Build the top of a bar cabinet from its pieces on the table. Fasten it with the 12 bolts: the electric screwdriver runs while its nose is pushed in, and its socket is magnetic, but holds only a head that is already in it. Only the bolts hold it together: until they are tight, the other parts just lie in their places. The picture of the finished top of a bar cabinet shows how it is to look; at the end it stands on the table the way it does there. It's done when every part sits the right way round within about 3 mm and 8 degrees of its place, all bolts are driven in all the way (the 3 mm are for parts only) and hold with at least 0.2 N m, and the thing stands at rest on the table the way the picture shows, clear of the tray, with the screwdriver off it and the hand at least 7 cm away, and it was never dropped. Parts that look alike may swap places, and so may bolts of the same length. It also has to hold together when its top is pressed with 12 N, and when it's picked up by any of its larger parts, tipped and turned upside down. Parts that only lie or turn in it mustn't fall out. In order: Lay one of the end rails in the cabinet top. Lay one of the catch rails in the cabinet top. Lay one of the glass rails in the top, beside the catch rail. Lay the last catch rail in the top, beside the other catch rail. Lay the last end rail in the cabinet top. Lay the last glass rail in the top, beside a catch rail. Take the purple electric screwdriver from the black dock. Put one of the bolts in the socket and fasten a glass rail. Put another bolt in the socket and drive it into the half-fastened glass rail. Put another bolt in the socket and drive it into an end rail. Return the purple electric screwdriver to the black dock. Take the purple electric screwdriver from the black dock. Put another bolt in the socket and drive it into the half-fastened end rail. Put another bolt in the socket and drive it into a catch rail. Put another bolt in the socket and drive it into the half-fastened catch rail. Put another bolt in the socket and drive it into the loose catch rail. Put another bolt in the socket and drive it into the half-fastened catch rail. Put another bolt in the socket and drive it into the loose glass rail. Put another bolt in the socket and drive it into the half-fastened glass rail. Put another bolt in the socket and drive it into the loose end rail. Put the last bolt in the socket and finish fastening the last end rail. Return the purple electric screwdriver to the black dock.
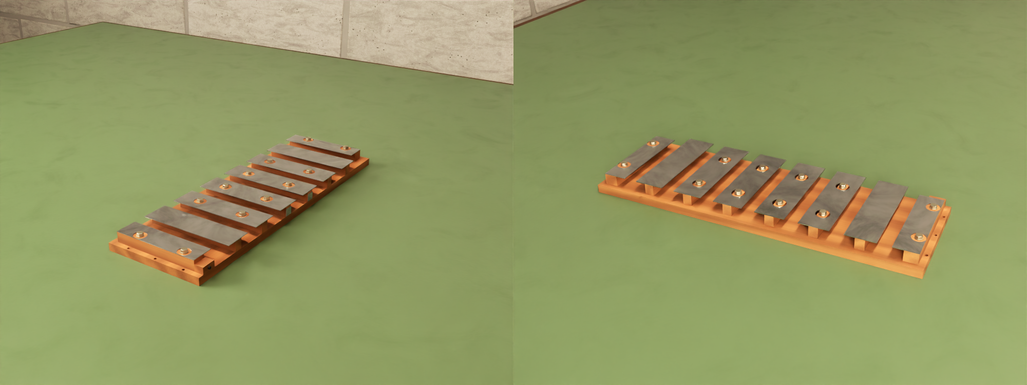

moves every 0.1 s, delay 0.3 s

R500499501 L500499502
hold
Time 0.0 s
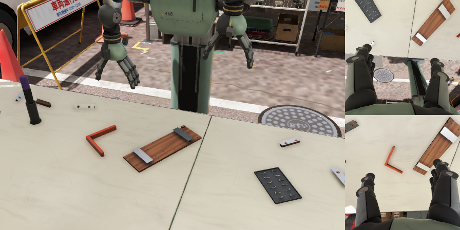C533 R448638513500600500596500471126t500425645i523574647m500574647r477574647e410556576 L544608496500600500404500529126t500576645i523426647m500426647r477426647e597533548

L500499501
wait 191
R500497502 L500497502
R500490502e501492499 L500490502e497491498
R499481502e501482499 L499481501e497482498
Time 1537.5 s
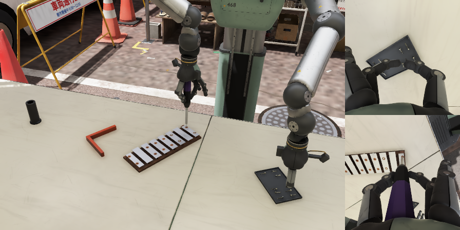C533 R514662523500600500576500565022t500478644i523587642m500518645r477578645e460552556 L594690438506600498466500406006t500512629i523397629m500489631r477398629e622583499

R500501501
R500502502
R501503502
R501502501
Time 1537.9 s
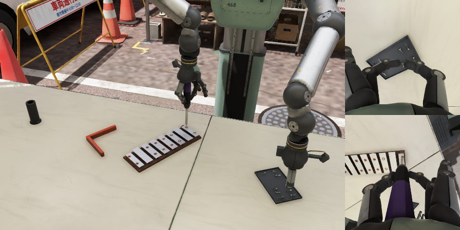C533 R514663523500600500576500565022t500478644i523587642m500518645r477578645e460553556 L594690438506600498466500406006t500512629i523397629m500489631r477398629e622583499

R501502500
R500503500
R500503501
R501498502
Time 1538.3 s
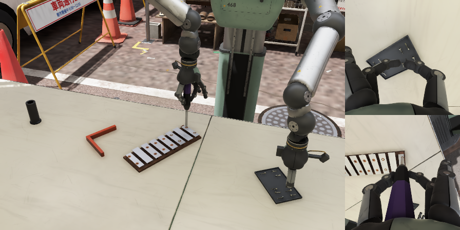C533 R514664523500600500576500565022t500478644i523587642m500518645r477578645e460554556 L594690438506600498466500406006t500512629i523397629m500489631r477398629e622583499

hold
R500499501
hold
hold
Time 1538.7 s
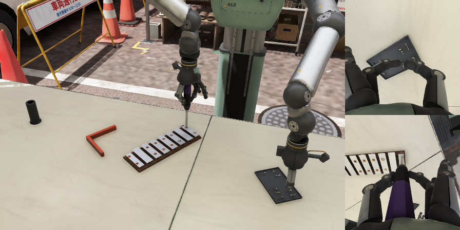C533 R514665523500600500576500565022t500478644i523587642m500518645r477578645e460554555 L594690438506600498466500406006t500512629i523397629m500489631r477398629e622583499

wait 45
R501500501
R501502501
R500504502
hold
hold
R500503502
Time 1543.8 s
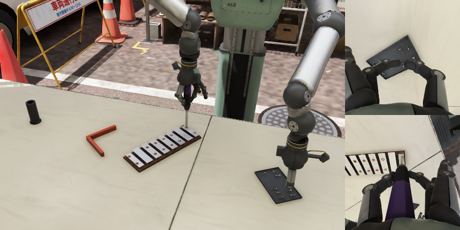C533 R514665523500600500576500565022t500478644i523587642m500518645r477578645e460554555 L594690438506600498466500406006t500512629i523397629m500489631r477398629e622583499

hold
R500503502
R500503502
R500504502
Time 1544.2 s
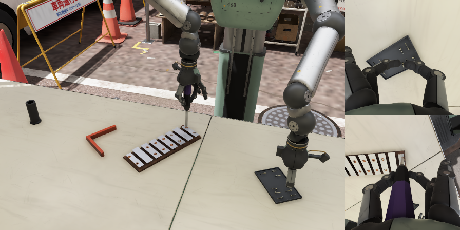C533 R514665523500600500576500565022t500478644i523587642m500518645r477578645e460555555 L594690438506600498466500406006t500512629i523397629m500489631r477398629e622583499

hold
hold
R500503502
hold
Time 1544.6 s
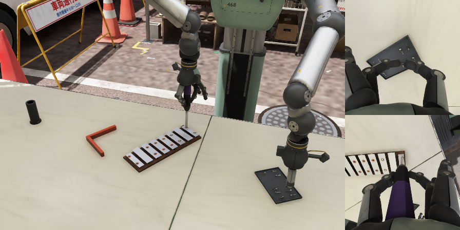C533 R514666523500600500576500565022t500478644i523587642m500518645r477578645e460555555 L595690438506600498466500406006t500512629i523397629m500489631r477398629e622583499

R500504502
hold
hold
hold
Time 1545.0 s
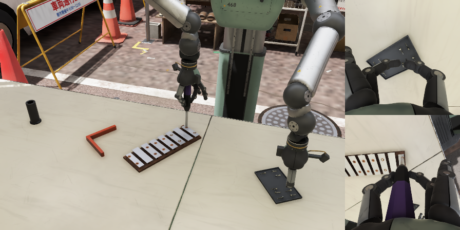C533 R514666523500600500576500565022t500478644i523587642m500518645r477578645e460555555 L595690438506600498466500406006t500512629i523397629m500489631r477398629e622583499

hold
R500504502
hold
hold
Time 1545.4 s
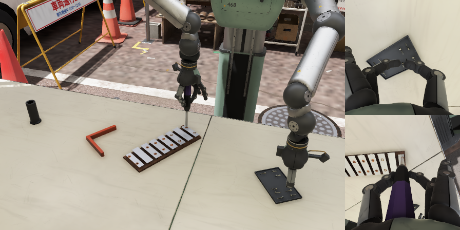C533 R514666523500600500576500565022t500478644i523587642m500518645r477578645e460555555 L595690438506600498466500406006t500512629i523397629m500489631r477398629e622583499

hold
hold
hold
hold
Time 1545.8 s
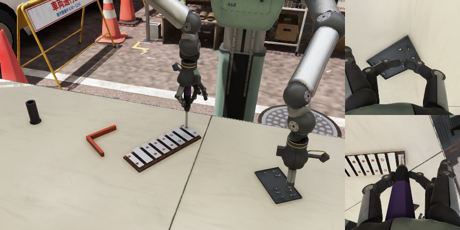C533 R514666523500600500576500565022t500478644i523587642m500518645r477578645e460556555 L595690438506600498466500406006t500512629i523397629m500489631r477398629e622583499

hold
hold
Re481568514
R499504502 Le496503501
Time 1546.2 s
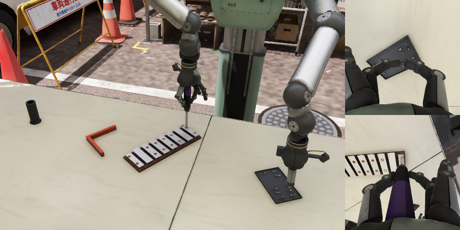C533 R514666523500600500576500565022t500478644i523587642m500518645r477578645e460556555 L594690438506600498466500406006t500512629i523397629m500489631r477398629e622583499

Rt500524490m500467483
R498504502
hold
R500503502
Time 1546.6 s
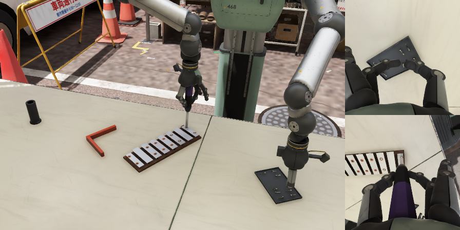C533 R514666523500600500576500565022t500479644i523587642m500518645r477578645e455571558 L595690438506600498467500406006t500512629i523397629m500489631r477398629e622582499

hold
hold
R499504502
hold
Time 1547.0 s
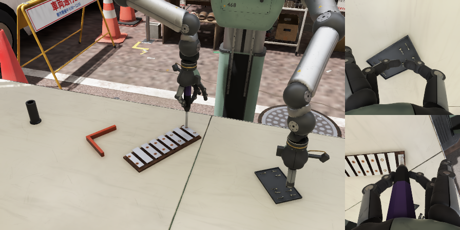C533 R514667523500600500576500565022t500479644i523587642m500518645r477578645e455571558 L595690438506600498466500406006t500512629i523397629m500489631r477398629e622583499

hold
hold
R500504502
hold
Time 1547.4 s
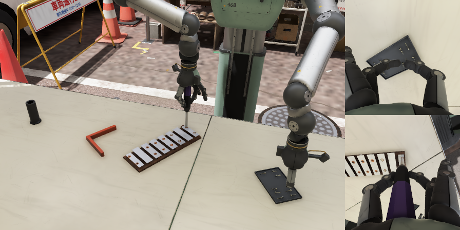C533 R514667523501600500576500565022t500479644i523587642m500518645r477578645e455571558 L595690438506600498466500406006t500512629i523397629m500489631r477398629e622583499

hold
hold
hold
hold
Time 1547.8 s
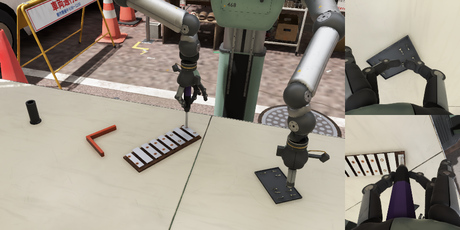C533 R514667523500600500576500565022t500479644i523587642m500518645r477578645e455571558 L595690438506600498466500406006t500512629i523397629m500489631r477398629e622583499

R500504502
hold
hold
hold
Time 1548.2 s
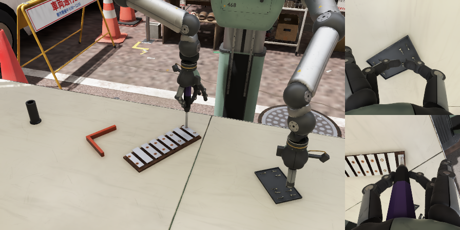C533 R514667523500600500576500565022t500479644i523587642m500518645r477578645e455571558 L595690438506600498466500406006t500512629i523397629m500489631r477398629e622583499

R499504502
hold
hold
hold
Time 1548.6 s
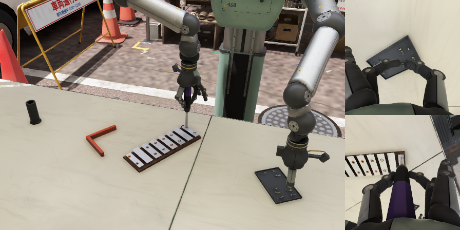C533 R514667523500600500576500565022t500479644i523587642m500518645r477578645e455572558 L595690438506600498466500406006t500512629i523397629m500489631r477398629e622583499

hold
R500504502
hold
Rt500523490
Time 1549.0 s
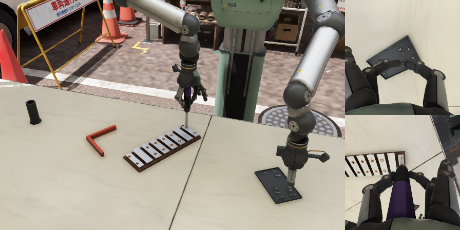C533 R514667523500600500576500565022t500479644i523587642m500518645r477578645e455572558 L595690438506600498466500406006t500512629i523397629m500489631r477398629e622583499

hold
hold
hold
hold
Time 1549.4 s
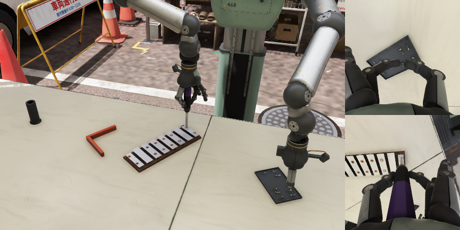C533 R514668523500600500575500566022t500479644i523587642m500518645r477578645e455572558 L595690438506600498466500406006t500512629i523397629m500489631r477398629e622583499

hold
hold
hold
hold
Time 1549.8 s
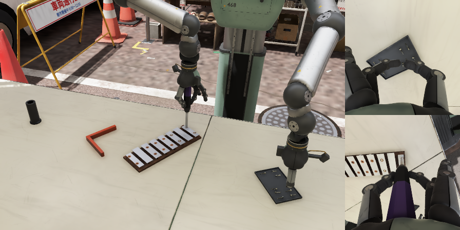C533 R514668523500600500576500565022t500479644i523587642m500518645r477578645e455572558 L595690438506600498466500406006t500512629i523397629m500489631r477398629e622583499

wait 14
Rm500466482
hold
hold
hold
hold
hold
R497503498503500499500
R494501491508500495500e504496496
R492500486513500492500e508489491 Le496503501
R489502483515500491500e514486485
R488504482515500490500e519490481
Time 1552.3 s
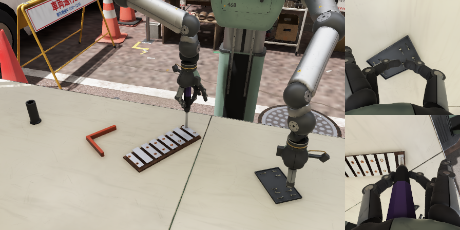C533 R514667522502600503576496565022t500479644i523587642m500518645r477578645e456571558 L595690439506600498467500406006t500512629i523397629m500489631r477398629e621583500

R487504483515500490500 Le495500501
R490505488511500493500e521503481
R495502494506500496500
R499497498502500498500
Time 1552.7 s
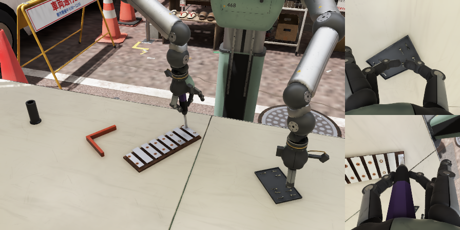C533 R509668514516595526573471562022t500478644i523587642m500518645r477578645e463567551 L594689438506600498467500406006t500512629i523397629m500489631r477398629e621582500

R500495501
R502490499499500501500
R504485496498500502500e506485496
R507481490496500503500
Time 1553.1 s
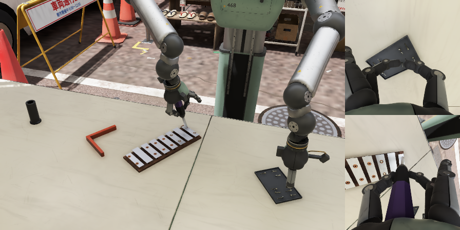C533 R507669511522591535571461558022t500478644i523587642m500518645r477578645e466567548 L594690438506600498466500406006t500512629i523397629m500489631r477398629e622582499

R510477484493500505500e509481495
R514474479491500506500 L501499502
R517472474489500507500
R519471471489500507500
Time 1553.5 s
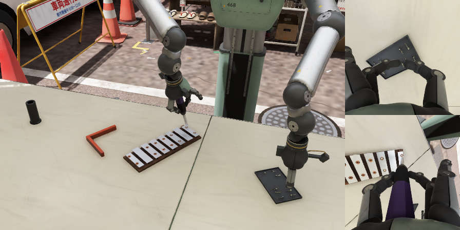C533 R509663509520593531572465560022t500478644i523587642m500518645r477578645e467562548 L594690438506600498467500406006t500512629i523397629m500489631r477398629e622582499

R519472470489500508500
R518475472489500507500
R517478476490500506500
R514481482492500505500
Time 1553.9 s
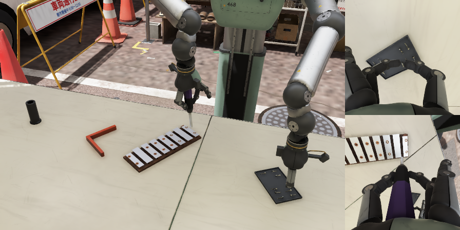C533 R516651496509598515575484564022t500478644i523587642m500518645r477578645e475551544 L594690438506600498466500406006t500512629i523397629m500489631r477398629e622582499

R509487488495500503500
R504492494497500502500
hold
hold
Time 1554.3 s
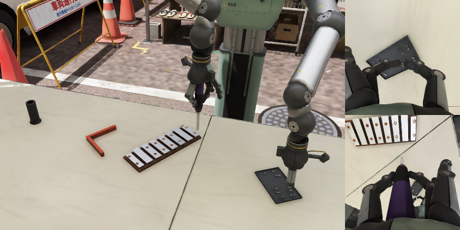C533 R523643486501600502575498566022t500478644i523587642m500518645r477578645e481547542 L594690438506600498466500406006t500512629i523397629m500489631r477398629e622582499

hold
hold
hold
hold
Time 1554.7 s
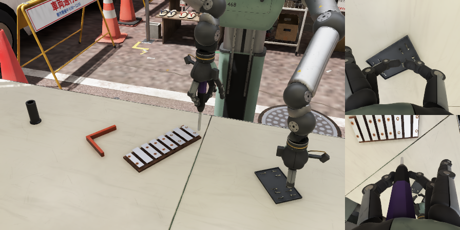C533 R524641484499600500576501566022t500478644i523587642m500518645r477578645e483546541 L594690438506600498466500406006t500512629i523397629m500489631r477398629e622582499

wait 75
Rm500466481
hold
hold
hold
hold
hold
hold
hold
hold
hold
hold
hold
hold
hold
hold
hold
hold
hold
hold
hold
hold
hold
hold
hold
hold
L496499504
L491499505499500500500
L486499507
L483498508499501501500
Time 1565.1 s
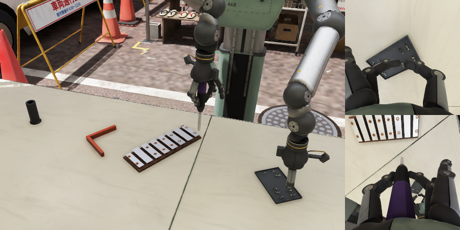C533 R524641484499600500575501566022t500478644i523587642m500518645r477578645e482546541 L594690438506600498466500406006t500512629i523397629m500489631r477398629e621582499

L483499508498501501500
L487499506
L492499505
hold
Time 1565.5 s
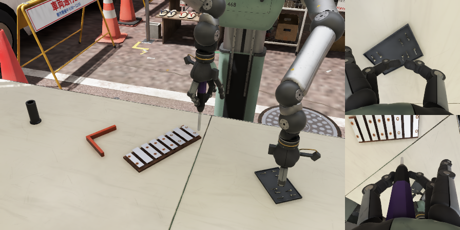C533 R524641484499600500575501566022t500478644i523587642m500518645r477578645e482546541 L588690440505600497466498406006t500512629i523397629m500489631r477398629e620582500

hold
hold
hold
hold
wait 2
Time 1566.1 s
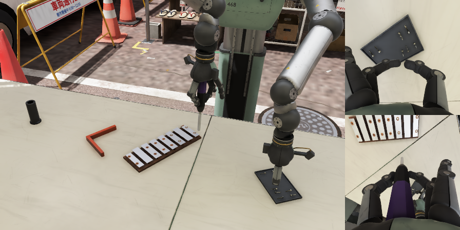C533 R524641484499600500575501566022t500478644i523587642m500518645r477578645e482546541 L585690441505600496466498406006t500512629i523397629m500489631r477398629e618582500

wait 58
L500500502
L500502501
L501506501
L501511502
L502515502
L502516502
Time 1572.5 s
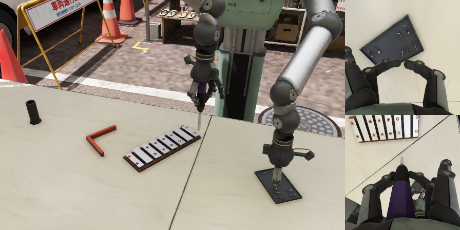C533 R524641484499600500575501566022t500478644i523587642m500518645r477578645e482546541 L585692441505600496466498406006t500512629i523397629m500489631r477398629e617584500

L502513502
L501508503
L501503502
L501503502
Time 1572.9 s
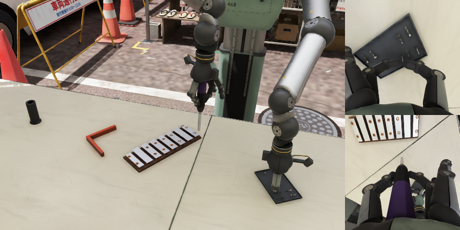C533 R524641484499600500575501566022t500478644i523587642m500518645r477578645e482546541 L585699441505600496466498406006t500512629i523397629m500489631r477398629e614590502

L500504503
L500503503
L500501503t500499500m500501500
L501500503t500498499i500501501m500503498r500502502
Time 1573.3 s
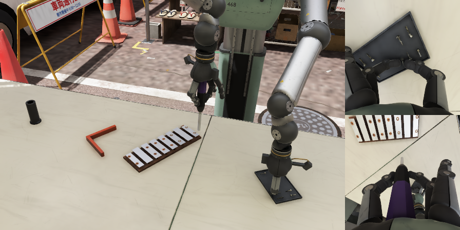C533 R524641484499600500575501566022t500478644i523587642m500518645r477578645e482546541 L585701441505600496466498406006t500512629i523397629m500489631r477397629e612592503

L501500504t500496498i500506505m500506497r500504504
L501500505t500496497m500507496r500506505
L501499506t500500501i500499499m500499502r500500501
L500499505r500499499
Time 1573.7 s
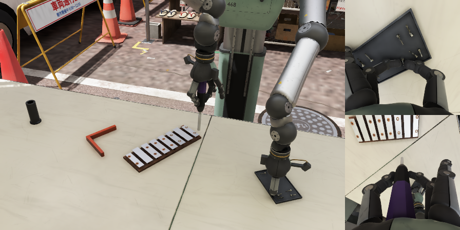C533 R524641484499600500575501566022t500478644i523587642m500518645r477578645e482546541 L585702441505600496466498406002t500511628i523399630m500492629r477397629e612592504

L500500504i500497497m500497502
Lm500498501
Lt500501501
Lm500497501
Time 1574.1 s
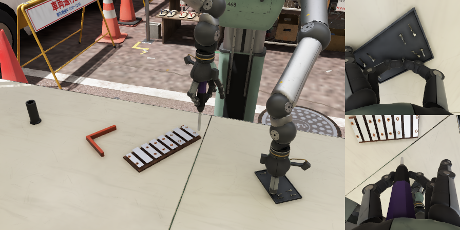C533 R524641484499600500575501566022t500478644i523587642m500518645r477578645e483546541 L584702442505600496466498406000t500510628i523398630m500492630r477398629e613592503

Lt500499501m500500501
Lt500496501m500504501
Lm500504501
L501500503t500501500i500500501m500501500
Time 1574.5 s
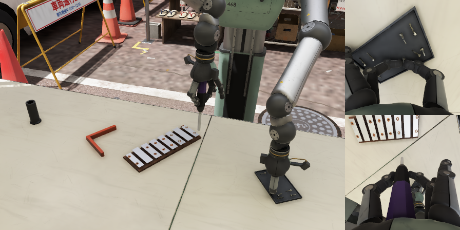C533 R524641484499600500575501566022t500478644i523587642m500518645r477578645e483546541 L584702442505600496466498406001t500510628i523397629m500492630r477398629e613592503

Lt500499499i500501501m500503498r500502502
Lt500498498i500504504m500504497r500506505
Li500506505
L501497502i500506505r500506505
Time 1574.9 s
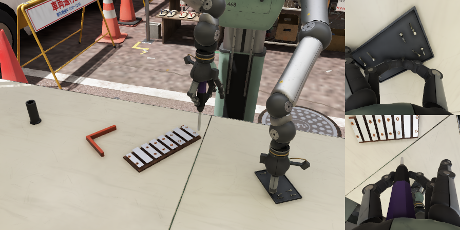C533 R524641484499600500575501566022t500478644i523587642m500518645r477578645e483546541 L584702442505600496466497406000t500509629i523397628m500494630r477398629e614591503

L501494502t500497499i500506505m500504498r500506505
L500489501t500497498i500506505m500505497r500506505
L499485501t500496498i500506505m500506497r500506505
L499484502i500507505r500507505
